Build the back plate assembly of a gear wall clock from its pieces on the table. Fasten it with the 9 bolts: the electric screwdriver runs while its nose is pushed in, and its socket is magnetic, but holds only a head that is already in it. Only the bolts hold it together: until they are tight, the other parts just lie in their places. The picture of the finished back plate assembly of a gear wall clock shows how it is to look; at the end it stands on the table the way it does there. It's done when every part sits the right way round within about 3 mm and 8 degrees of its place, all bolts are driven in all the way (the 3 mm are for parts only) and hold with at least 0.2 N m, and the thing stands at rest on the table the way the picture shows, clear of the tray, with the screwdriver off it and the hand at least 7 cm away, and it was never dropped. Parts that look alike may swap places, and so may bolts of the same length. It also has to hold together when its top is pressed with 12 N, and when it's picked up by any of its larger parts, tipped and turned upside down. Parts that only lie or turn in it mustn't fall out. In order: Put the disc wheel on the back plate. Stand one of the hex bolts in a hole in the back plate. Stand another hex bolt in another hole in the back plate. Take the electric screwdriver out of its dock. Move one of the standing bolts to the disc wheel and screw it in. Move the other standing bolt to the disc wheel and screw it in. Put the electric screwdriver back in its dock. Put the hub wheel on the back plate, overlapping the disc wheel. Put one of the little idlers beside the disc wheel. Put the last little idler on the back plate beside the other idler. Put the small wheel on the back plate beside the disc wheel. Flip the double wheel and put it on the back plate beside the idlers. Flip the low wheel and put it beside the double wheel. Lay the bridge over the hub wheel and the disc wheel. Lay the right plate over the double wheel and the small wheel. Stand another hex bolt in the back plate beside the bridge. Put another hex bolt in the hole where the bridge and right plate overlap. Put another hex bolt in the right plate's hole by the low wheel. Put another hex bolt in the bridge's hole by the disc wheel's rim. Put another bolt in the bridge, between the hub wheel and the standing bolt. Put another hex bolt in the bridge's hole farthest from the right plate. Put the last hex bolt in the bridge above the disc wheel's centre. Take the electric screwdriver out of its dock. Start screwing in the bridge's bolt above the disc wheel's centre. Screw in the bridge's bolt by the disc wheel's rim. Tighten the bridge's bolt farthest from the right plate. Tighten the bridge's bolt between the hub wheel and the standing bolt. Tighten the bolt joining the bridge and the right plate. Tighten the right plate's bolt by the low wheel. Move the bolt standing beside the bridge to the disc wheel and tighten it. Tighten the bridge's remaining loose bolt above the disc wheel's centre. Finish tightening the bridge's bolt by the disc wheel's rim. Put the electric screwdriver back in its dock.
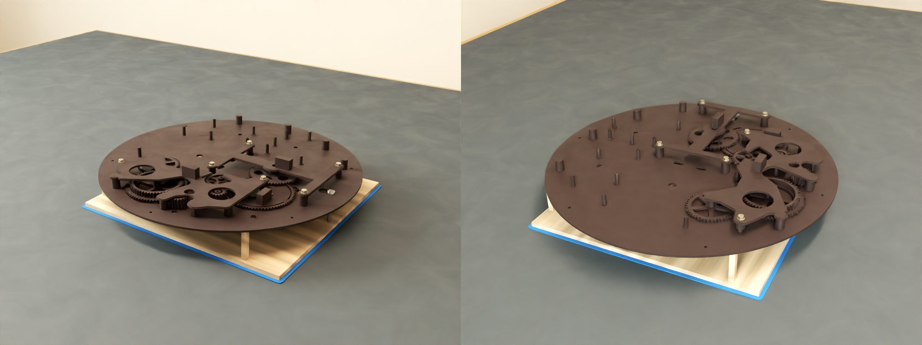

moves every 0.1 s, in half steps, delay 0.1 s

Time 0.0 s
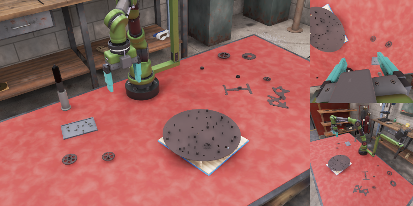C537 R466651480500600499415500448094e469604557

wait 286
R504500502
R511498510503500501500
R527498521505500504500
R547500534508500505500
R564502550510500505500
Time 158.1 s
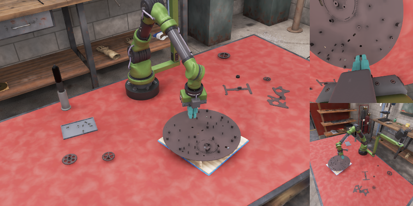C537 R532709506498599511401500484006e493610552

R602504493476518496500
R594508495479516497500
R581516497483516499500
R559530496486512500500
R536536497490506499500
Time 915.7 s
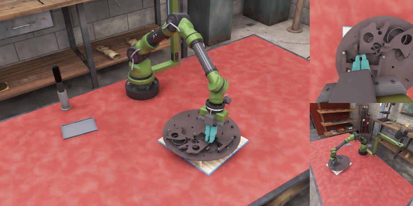C537 R541715477489598483414499551006e515625549

hold
hold
R500502500
R500504500
R500504500500500500515
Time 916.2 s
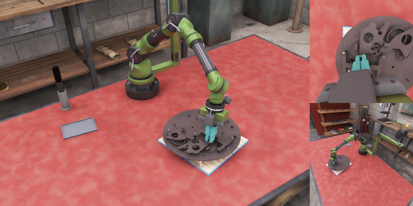C537 R541715477489598483414499551006e515625549

R500502500500500500511
hold
hold
hold
hold
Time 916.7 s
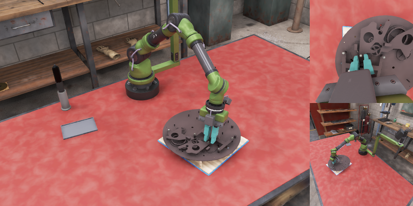C537 R541716477489598483414499551017e515625548

hold
hold
hold
hold
hold
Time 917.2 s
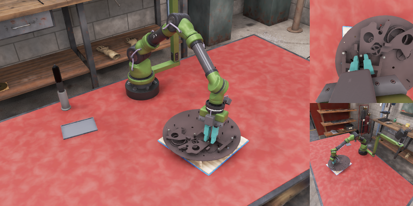C537 R541716477489598483414499551017e515625549

hold
hold
hold
hold
hold
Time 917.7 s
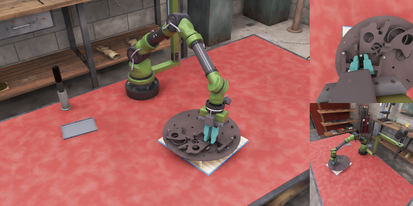C537 R541716477489598483414499551017e515625549

hold
hold
hold
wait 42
R500496500
R498488501
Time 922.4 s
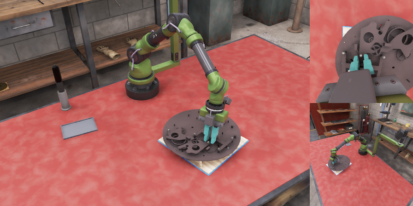C537 R541715477489598483414499551017e515625549

R488472500
R471456499500500500535
R450442499
R432432498
R418430502
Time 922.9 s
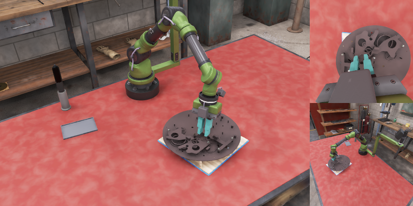C537 R530702476490598483414500550020e508617552

R411432504
R409434505
R406434505
R409432505
R411432509
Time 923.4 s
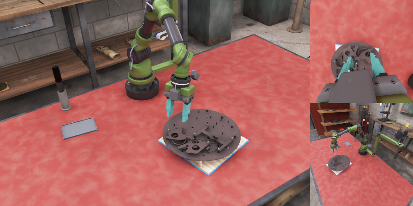C537 R505684478490598483414500550052e492606560

R411432513
R409432517
R410430519
R411430520
R412436525
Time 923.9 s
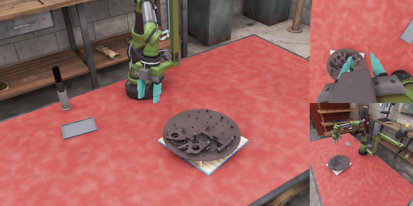C537 R480665483489598483414499551052e479600569

R411444527
R406458531
R401472534
R402486540
R407494544
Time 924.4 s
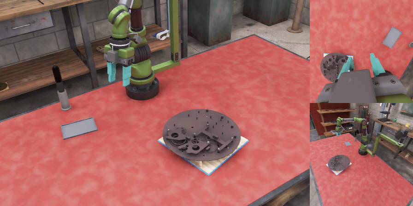C537 R454654492489598483414499551052e469598579

R409502547500502500500
R410504549500504500500
R413502550501504502500
R414498554501506502500
R411498558498508501500
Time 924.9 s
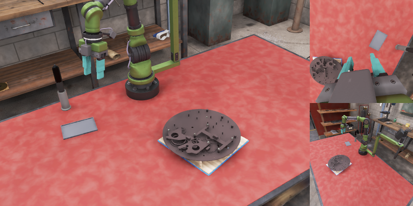C537 R430655506488598483415499553052e463598589

R409500562498510501500
R409502562500510500500e485504526
R409502562500508500500
R413500564498508501500
R416498569498510501500
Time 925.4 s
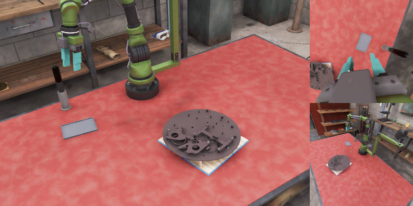C537 R405655524487598483420500560052e460599596

R421500573501508502500
R424504578501508502500
R428516578498510501500
R432532576498510501500e488504510
R442544569501508502500
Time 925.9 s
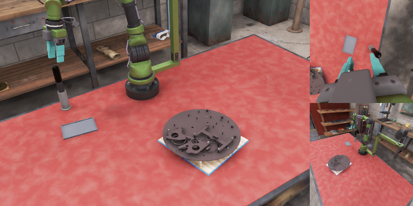C537 R385658545485597483426500567052e458599598

R455552556500506500500
R471544537
R485528521
R495512510
R499504503501502502500
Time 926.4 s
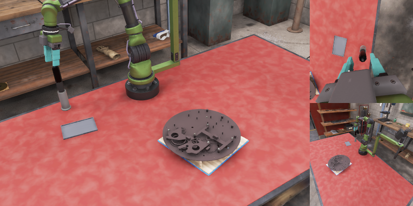C537 R378668555485597483427501569052e454601602

hold
hold
hold
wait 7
R500506500500502500500
R498514501500506500500
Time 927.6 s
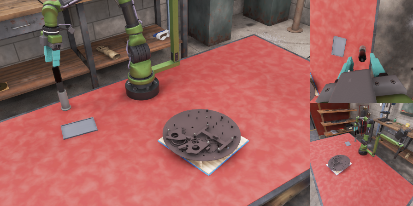C537 R378669555484597484428500570052e454601601

R497530499500508500500
R499544498500506500500
R499552498
R499554498
R502544499
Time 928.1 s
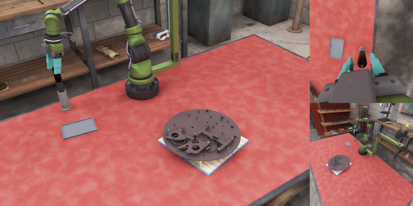C537 R377680554484597485431500573052e450602602

R501530502
R499514503
hold
R500500500
R502500499500502500460
R500500500500502500460
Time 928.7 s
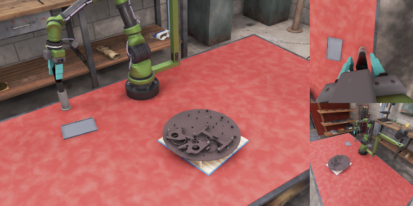C537 R378684555483597485432500573052e449602603

R500500500500500500460
hold
R500500500500500500461
hold
hold
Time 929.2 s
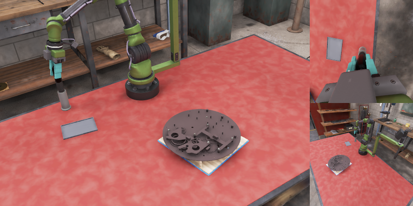C537 R378684555483597485432500573028e449602603

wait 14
R500488500
R500470500
R501448497
R501432497
R501426497
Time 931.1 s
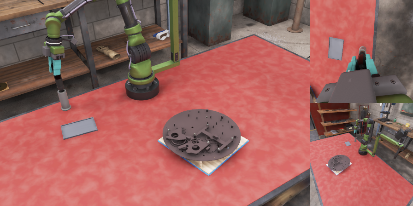C537 R378676554483597485432500573028e453601601

R499424498
R498432501
R499446503
R498466501
R498486501
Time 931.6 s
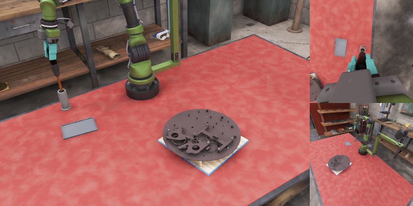C537 R378659554483597485432500573028e457600598

hold
hold
hold
R500498500
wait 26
R507494496
R516486492
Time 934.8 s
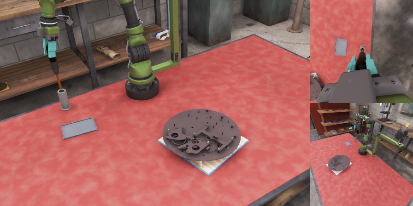C537 R378658554483597485432500573028e457600598

R534482483e519500512
R552482474
R567486468500502500500
R582494461
R589498454500502500500
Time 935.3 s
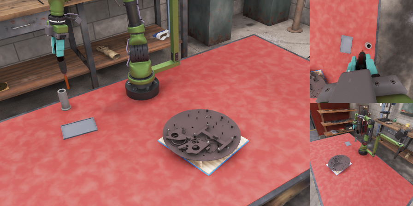C537 R393655547483597485433499574028e462601606

R591500450
R593502449499502498500
R593502449499504498500
R594500451
R592498454
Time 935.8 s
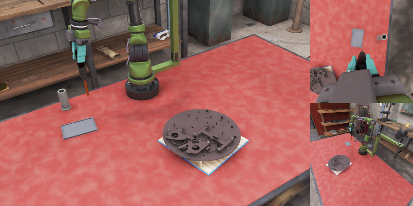C537 R421655531482597485435500576028e464601610

R589496454500502500500
R590492451
R592492452499502498500
R595494455499502498500
R592498459500502500500
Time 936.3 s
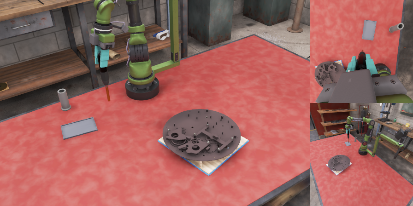C537 R444654520482597485436500577028e465600605

R590500460500502500500
R592500459
R594498458500502500500
R593496456
R591498457500502500500
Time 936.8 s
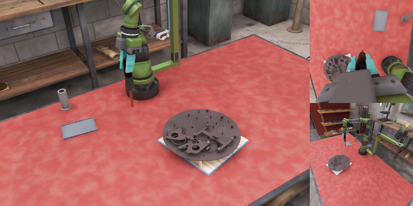C537 R469654508481597486438499579028e468598592

R590500455499502498500
R586498453499502498500
R587496450500502500500
R587498450500502500500
R587498450
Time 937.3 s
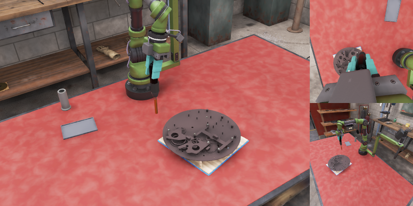C537 R494654495482597487440499580028e475599574

R588496452498502501500
R589496454
R590498451499502498500e559534432
R590502451499504498500
R587506455
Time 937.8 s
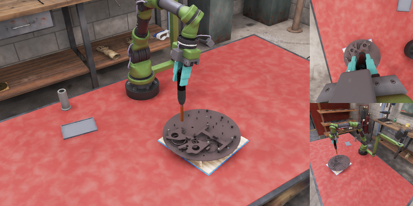C537 R519654481481597487442499582028e489608554

R581516459
R572528464500502500500
R556530472
R535524480
R517514489
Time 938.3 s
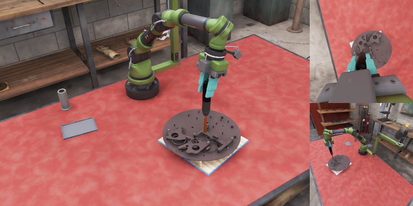C537 R536661473481597488443499582028e503622541

hold
R500500500
hold
hold
hold
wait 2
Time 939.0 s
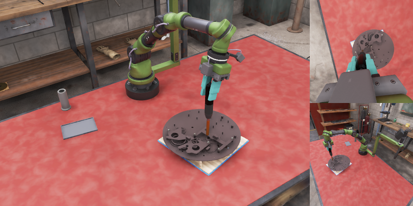C537 R536661472481597487443499582028e503622541

hold
hold
R500498500
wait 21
R495506496502500496500
R489516490506500491500
R483528487509500487500
R481538488512500485500
R486532490508500490500
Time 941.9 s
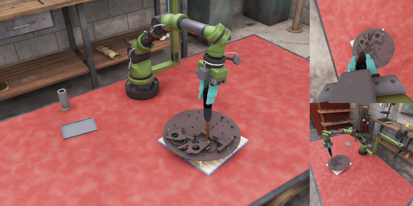C537 R533667470490599494443499582028e498622538

R494520494504500495500
R500508500
hold
R500498500
hold
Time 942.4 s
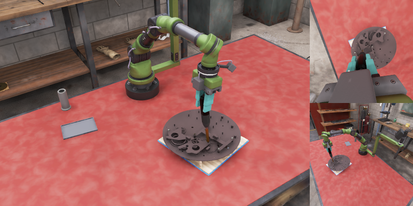C537 R532670469492600496443499582028e497622538

hold
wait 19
R500498500501500497500
hold
hold
hold
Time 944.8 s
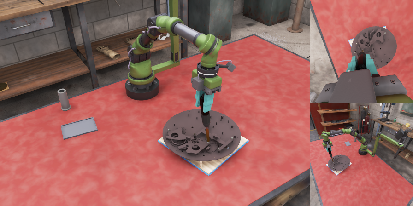C537 R532670469493600496443499582028e497622537

hold
hold
hold
R499498498
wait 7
R498502501
R498506501
R500508500
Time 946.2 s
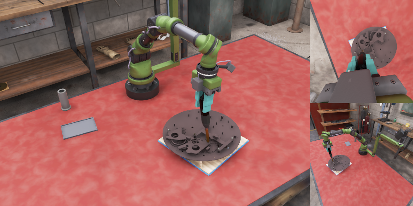C537 R532671469493600496443499582028e496622537

R501506502
R501508502
R503510501
R502512499
R502512499
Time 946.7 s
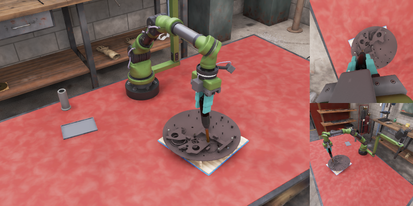C537 R532672469493600496443499582028e496622537

hold
hold
hold
hold
hold
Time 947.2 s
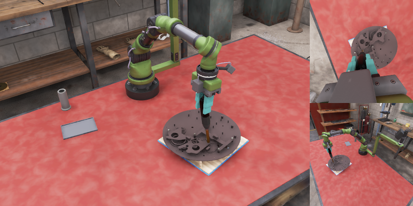C537 R532672469493600496443499582028e496622537

hold
hold
R507502503498500504500
R511494507494502509500
R514494510494502509500
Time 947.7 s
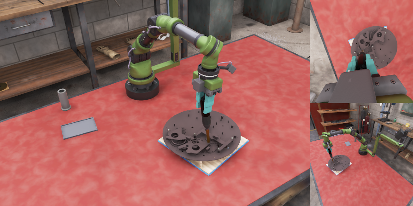C537 R534672470489599494444499583028e498622538

R513496509494500509500
R511496507494500506500
R511496510494500506500
R511496510493500507500
R512498511493500507500
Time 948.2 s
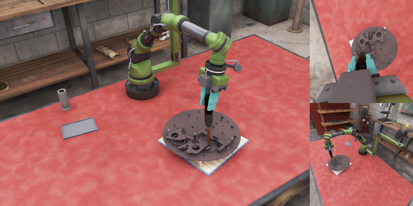C537 R537671473483598489443500582028e501621542

R509498506
hold
hold
hold
hold
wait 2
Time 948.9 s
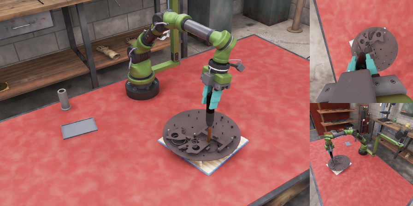C537 R538671473481597487443500582028e502620543

hold
R502502499
R502504499
R502508499
R500510500
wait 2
R502508499
hold
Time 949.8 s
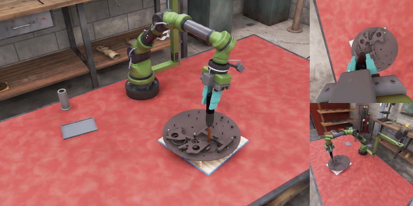C537 R538672473481597487443500582028e502620542

hold
hold
hold
hold
hold
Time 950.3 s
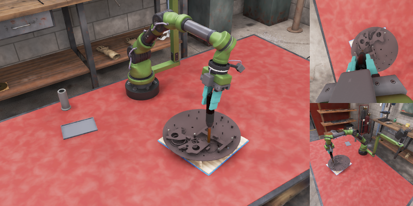C537 R538672473481597487443500582028e502620542

hold
hold
hold
hold
hold
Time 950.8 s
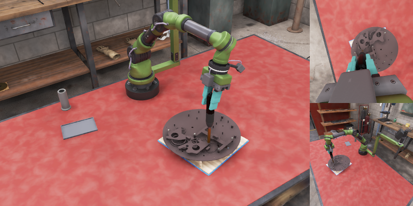C537 R538672473481597487443500582028e502620542

hold
hold
hold
hold
hold
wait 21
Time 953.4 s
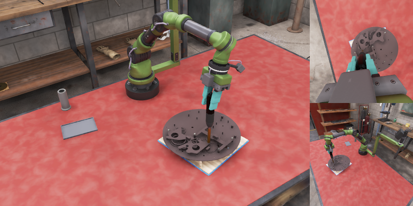C537 R538672473481597487443500582028e502620542

hold
hold
hold
hold
hold
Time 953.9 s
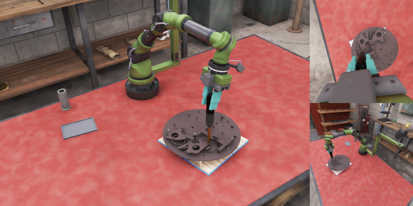C537 R538672473481597487443500582028e502620542

hold
hold
hold
hold
hold
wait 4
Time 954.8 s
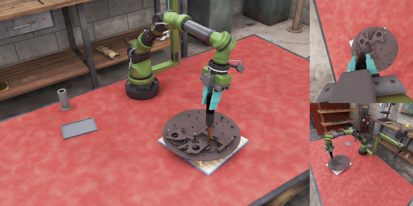C537 R538672473481597487443500582028e502620542

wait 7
R502502499
R502496499
R502486499500498500500
R505466497500492500500
R507454493499482498500
R513460487500466500500
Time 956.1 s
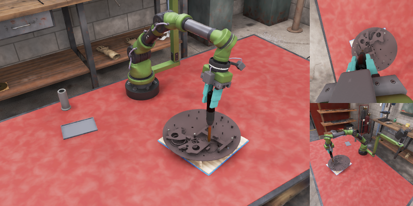C537 R539667473482597486440500580028e503621542

R516470480500450500500
R521482477500438500500
R522490472500432500500
R525496472500430500500
R522498475499432498500
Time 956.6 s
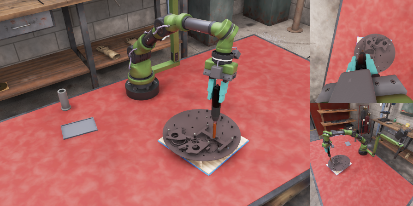C537 R544661466492597478405500532028e504625538

R519500478500440500500
R514498482500452500500
R510500489500468500500
R505498492499482498500
hold
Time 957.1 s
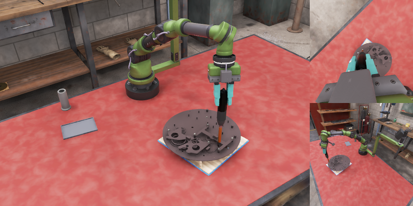C537 R548662462501597477400500494028e503628535

hold
hold
R498498501501500502500
hold
hold
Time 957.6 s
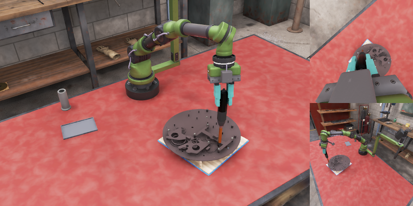C537 R548662462501597477400500492028e504629534

hold
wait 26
R497504499
R493512497
R485524495503500493500
R480534498507500489500e452472499
